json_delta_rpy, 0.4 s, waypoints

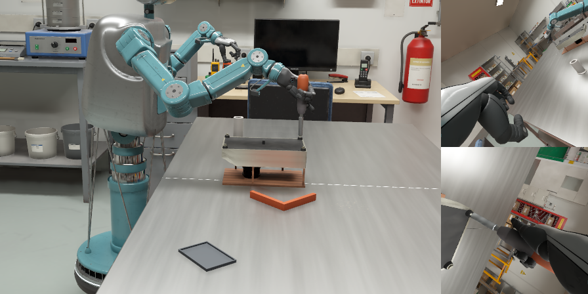R 678 -476 999, 40 -81 -43, 86 49 -11, 0, tips 65 97 79, 21 31 72, 6 30 68. L 401 420 1012, 35 -24 -91, -74 52 -43, 15, tips 17 -25 106, 17 -68 108, 7 -44 74. Base. Camera 518 -2195 1323, -6 96 -26, 100 7 2

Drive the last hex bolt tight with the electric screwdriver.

{"right": {"position": {"x": 0.3, "y": 0.5, "z": -4.2}, "rotation": {"roll": -0.2, "pitch": 0.3, "yaw": 0.0}, "thumb": {"thumb_x": -0.9, "thumb_y": -0.4, "thumb_z": 0.4}, "index": {"index_x": 1.1, "index_y": 1.1, "index_z": -6.7}, "middle": {"middle_x": -0.3, "middle_y": 5.1, "middle_z": -9.4}}, "left": {"position": {"x": 0.4, "y": 0.1, "z": -0.2}, "thumb": {"thumb_x": 0.0, "thumb_y": 0.3, "thumb_z": -0.2}, "index": {"index_x": 0.1, "index_y": 0.8, "index_z": 0.4}, "middle": {"middle_x": 0.0, "middle_y": -0.1, "middle_z": -0.6}}, "base": {"forward": 0.0, "left": -0.2, "turn_left": 0.0}}
